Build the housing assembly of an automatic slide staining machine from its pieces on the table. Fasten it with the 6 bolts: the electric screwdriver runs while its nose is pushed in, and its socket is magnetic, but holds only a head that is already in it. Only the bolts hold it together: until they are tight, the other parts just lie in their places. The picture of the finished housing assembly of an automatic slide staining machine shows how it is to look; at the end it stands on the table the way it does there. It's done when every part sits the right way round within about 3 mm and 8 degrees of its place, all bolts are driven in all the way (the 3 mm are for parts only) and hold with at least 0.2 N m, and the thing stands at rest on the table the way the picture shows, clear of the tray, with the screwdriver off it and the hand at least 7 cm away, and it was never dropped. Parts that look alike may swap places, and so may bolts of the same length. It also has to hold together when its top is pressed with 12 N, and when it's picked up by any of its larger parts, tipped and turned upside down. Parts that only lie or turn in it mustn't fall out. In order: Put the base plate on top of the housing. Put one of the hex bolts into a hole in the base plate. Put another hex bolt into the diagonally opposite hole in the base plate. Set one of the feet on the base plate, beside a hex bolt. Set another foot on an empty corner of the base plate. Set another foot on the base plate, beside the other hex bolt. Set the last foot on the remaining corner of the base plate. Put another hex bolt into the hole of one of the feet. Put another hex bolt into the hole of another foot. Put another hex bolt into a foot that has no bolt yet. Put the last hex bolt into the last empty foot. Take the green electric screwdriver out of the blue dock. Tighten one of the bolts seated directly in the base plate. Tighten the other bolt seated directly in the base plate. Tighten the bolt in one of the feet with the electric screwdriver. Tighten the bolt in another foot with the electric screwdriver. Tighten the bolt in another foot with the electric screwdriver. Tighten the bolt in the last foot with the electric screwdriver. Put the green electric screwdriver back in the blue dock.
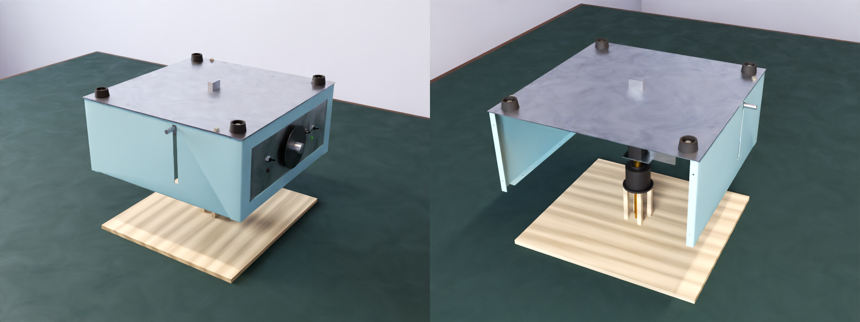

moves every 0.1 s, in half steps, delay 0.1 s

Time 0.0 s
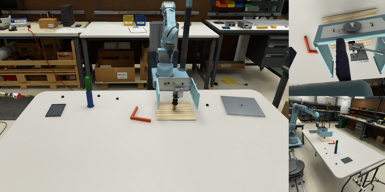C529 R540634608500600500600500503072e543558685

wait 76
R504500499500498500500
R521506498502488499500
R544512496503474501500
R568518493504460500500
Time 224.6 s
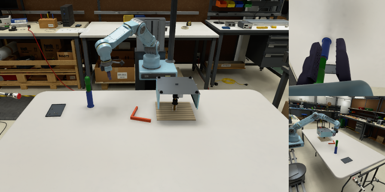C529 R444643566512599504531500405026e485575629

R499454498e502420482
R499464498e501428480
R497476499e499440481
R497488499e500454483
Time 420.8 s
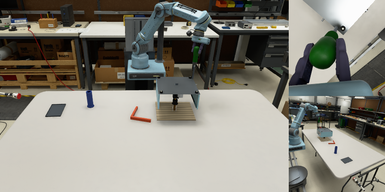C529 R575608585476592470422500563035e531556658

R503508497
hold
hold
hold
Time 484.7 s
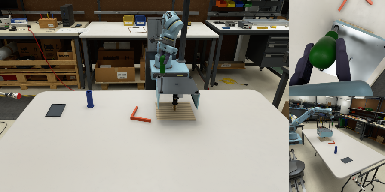C529 R520607540467592480448501586035e540570631

R498510501
R497508499
hold
hold
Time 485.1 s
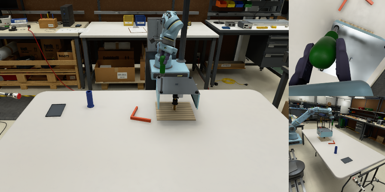C529 R519607540468592480448501586035e540570631

R500508500
hold
hold
R500510500
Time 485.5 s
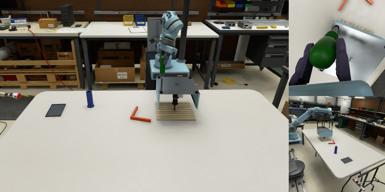C529 R519607540468592479448501586035e540569631

hold
hold
hold
hold
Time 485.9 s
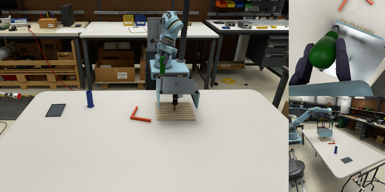C529 R519608540468592479448501586035e540569631

hold
hold
hold
hold
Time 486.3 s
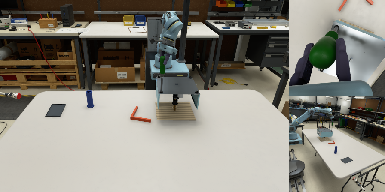C529 R519608540468592479448501586035e540569631

hold
hold
R499510498
hold
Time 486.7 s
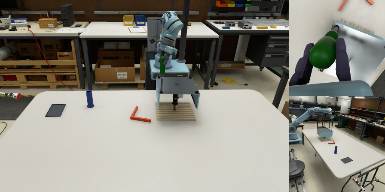C529 R519608540468592479448501586035e540569631

R500510500
R500510500
hold
hold
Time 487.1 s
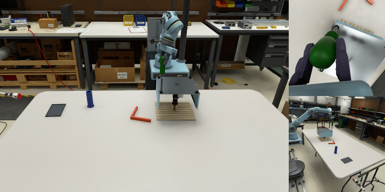C529 R519608540468592479448501586035e540569631

R500512500
hold
hold
hold
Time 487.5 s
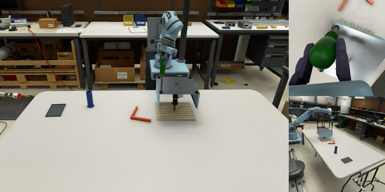C529 R519608540468592479448501586035e540569631

hold
R499510498
hold
hold
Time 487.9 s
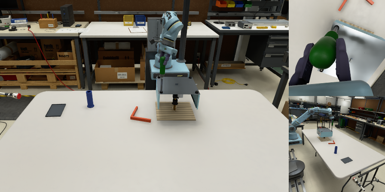C529 R519609540468592479448501586035e540569631

R500512500
hold
hold
hold
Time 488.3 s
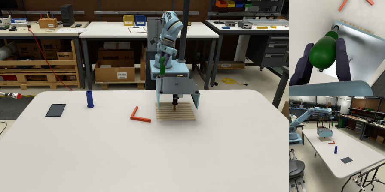C529 R519609540468592479448501585035e540569631

hold
hold
hold
hold
hold
R499512498
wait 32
R500500500
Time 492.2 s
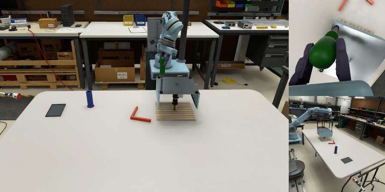C529 R519609540468592479448501586035e540569631

R502486499
R502480499
R501476502
R499478515
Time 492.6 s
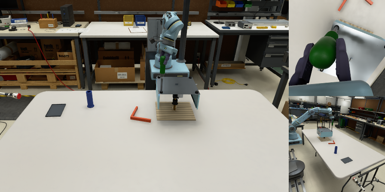C529 R520606539467593481448500586035e540570630

R501484530
R503488552
R504492571
R506496588
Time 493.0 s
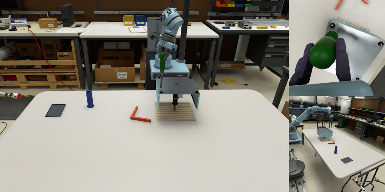C529 R520603548467592480448500586035e540559641

R507496598
R507496602
R508496604
R507496598
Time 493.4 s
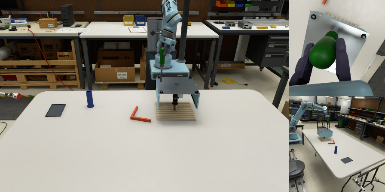C529 R521603569467592480448500585035e541545663

R505496592502502499500
R505498580
R503498563
R502498538
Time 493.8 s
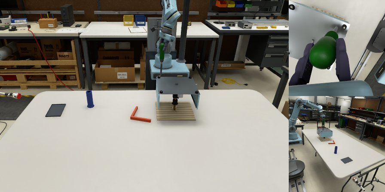C529 R522603588467593481449500586035e541538679

hold
hold
hold
hold
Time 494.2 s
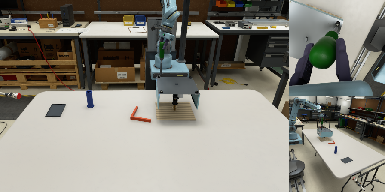C529 R522603591467593481449500586035e541538681

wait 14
R498500501
R496502501
R492504501
R491506499
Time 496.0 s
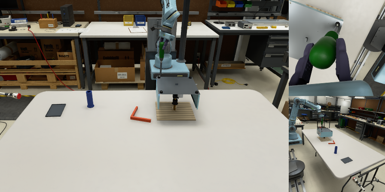C529 R522603591468593481449500586035e541538680

R491506499
R496506500
R498506501
R500506500
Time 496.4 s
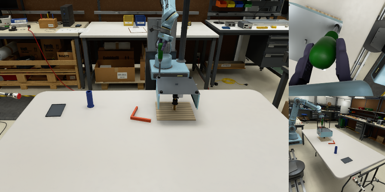C529 R520605591467593481449500586035e541538680

R500504500
R500502500
R500502500
R498502501
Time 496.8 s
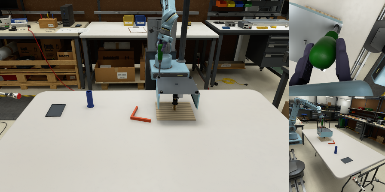C529 R520606591467593481449500586035e541538679

hold
R498498501
hold
hold
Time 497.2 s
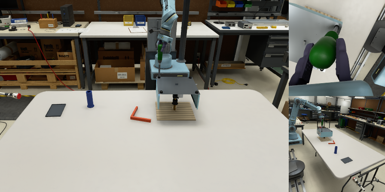C529 R520606591468593481449500586035e540538679

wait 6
R501500502
R501506502
R502510499
R502514499
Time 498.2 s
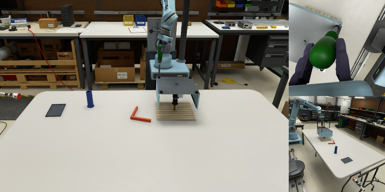C529 R520607591467593481449500586035e540538680

hold
R501506497
hold
R501508497
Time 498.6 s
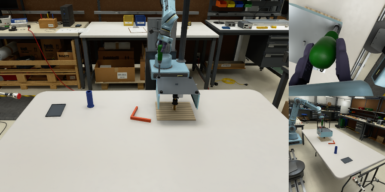C529 R520607591467593481449500586035e541538679

R500508500
hold
R500506500
R498506501
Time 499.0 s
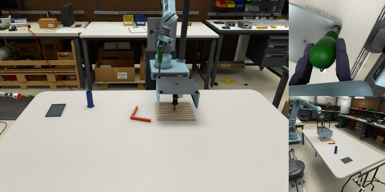C529 R520607591467593481449500586035e541538679

R497508499
R499508498
hold
hold
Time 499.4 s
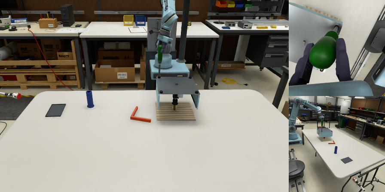C529 R520608591468593481449500586035e540538679

hold
hold
hold
hold
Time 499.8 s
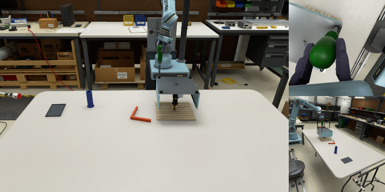C529 R520608591468593481449500586035e540538679

R500508500
hold
hold
hold
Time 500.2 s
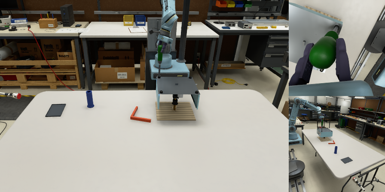C529 R520608591467593481449500586035e540538679

hold
hold
hold
hold
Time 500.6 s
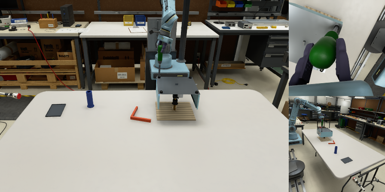C529 R520608591467593481449500586035e540538679

hold
R499508498
hold
R500508500
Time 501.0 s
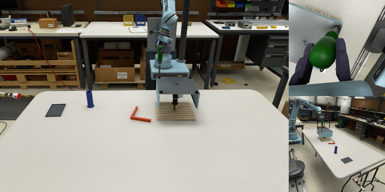C529 R520608591468593481449500586035e540538679

R500508500
hold
R499508498
hold
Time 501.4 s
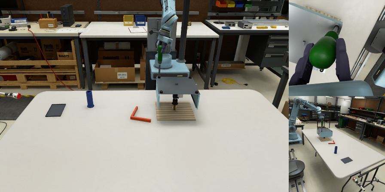C529 R520608591468593481449500586035e540538679

R500510500
hold
hold
hold
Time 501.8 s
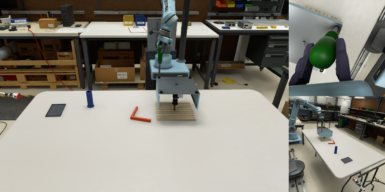C529 R520609591467593480449500586035e540538679

hold
hold
hold
R499510498
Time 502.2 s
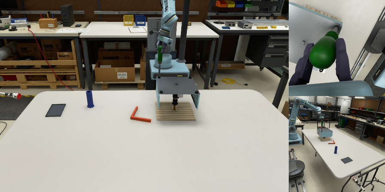C529 R520609591467593480449500586035e540538679

hold
hold
R500508500
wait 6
Re490502495
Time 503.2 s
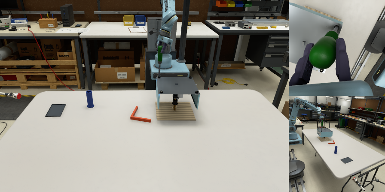C529 R520609591467593480449500586035e540538679

hold
hold
hold
hold
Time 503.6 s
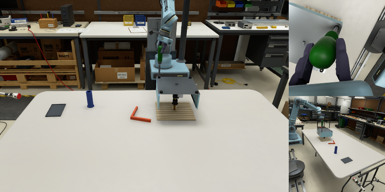C529 R520609591467593480449500586035e539538679

hold
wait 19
R500498500
R500484500
R500480500
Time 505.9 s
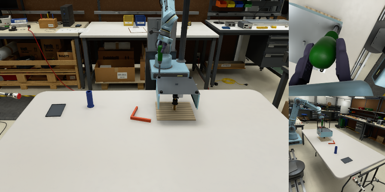C529 R520608591467593481449500586035e539538680

R500478500
R489482498
R474482493
R450488491
